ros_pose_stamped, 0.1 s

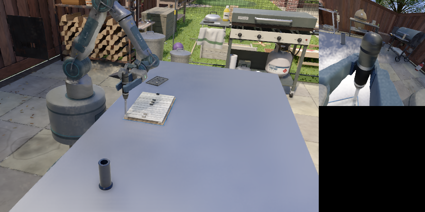R 372 -206 176, -33 -91 -26, -94 34 0, 27. Base. Camera 831 -1269 668, -21 87 -45, 97 26 4
pose: {position: {x: 0.3717, y: -0.2057, z: 0.1764}, orientation: {x: 0.453, y: -0.650, z: 0.351, w: 0.498}}
gripper: {position: 0.0266}
base: {forward: 0.0000, left: 0.0000, turn_left: 0.000}

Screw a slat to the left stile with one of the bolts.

pose: {position: {x: 0.3719, y: -0.2050, z: 0.1726}, orientation: {x: 0.453, y: -0.651, z: 0.351, w: 0.498}}
gripper: {position: 0.0000}
